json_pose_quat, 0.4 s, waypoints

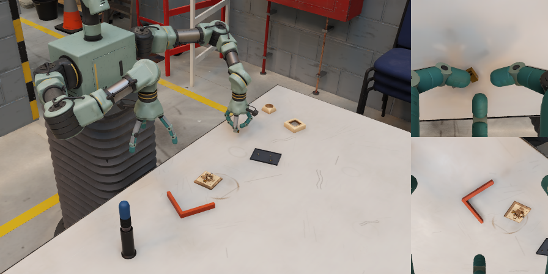R 431 -135 281, 0 0 -100, 0 100 0, 142, tips 0 -82 147, 71 41 147, -71 41 147. L 399 421 27, 0 0 -100, 44 -90 0, 25, tips 0 22 133, 18 -10 132, -18 -10 132. Base. Camera 1406 -1093 1204, -51 65 -56, 78 62 2
{"right": {"position": [0.431, -0.135, 0.281], "rotation": [0.000, 0.000, 1.000, 0.000], "gripper": 0.142, "thumb": [0.000, -0.082, 0.147], "index": [0.071, 0.041, 0.147], "middle": [-0.071, 0.041, 0.147]}, "left": {"position": [0.399, 0.421, 0.027], "rotation": [0.000, -0.974, -0.225, 0.002], "gripper": 0.025, "thumb": [0.000, 0.022, 0.133], "index": [0.018, -0.010, 0.132], "middle": [-0.018, -0.010, 0.132]}, "base": [0.000, 0.000, 0.000]}

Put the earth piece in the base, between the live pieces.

{"right": {"position": [0.431, -0.136, 0.281]}, "left": {"position": [0.398, 0.421, 0.021], "rotation": [0.000, -0.975, -0.224, 0.002], "gripper": 0.027, "index": [0.019, -0.010, 0.132], "middle": [-0.019, -0.010, 0.132]}}
